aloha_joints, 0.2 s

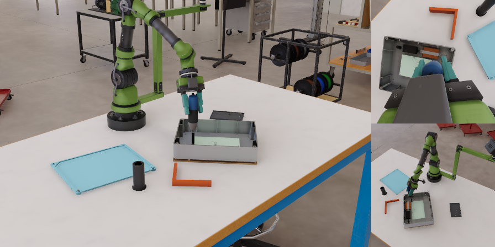R joints -3 5 6 119 -40 42 48, 413 -3 180, 42 -23 -88, -50 -87 -1, 42. Camera 1523 -1155 803, -65 65 -39, 71 71 0
[-0.045, 0.084, 0.099, 2.084, -0.701, 0.734, 0.842, 0.44]

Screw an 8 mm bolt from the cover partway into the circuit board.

[-0.046, 0.089, 0.098, 2.089, -0.708, 0.729, 0.851, 0.34]
